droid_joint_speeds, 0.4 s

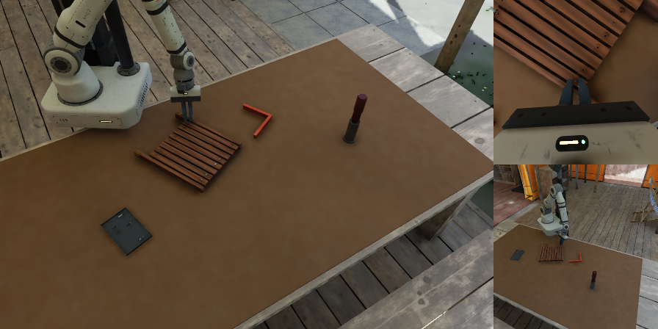R joints -98 36 130 -56 26 143, 90 398 811, 36 3 -93, 13 -99 2, 10. Torso joints 495. Base. Camera 1133 662 1849, -62 -2 -78, -4 100 1

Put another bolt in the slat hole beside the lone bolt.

[0.21, 0.02, -0.10, 0.06, 0.21, -0.81, 0.91, 0.000, 0.000, 0.000, 0.000]
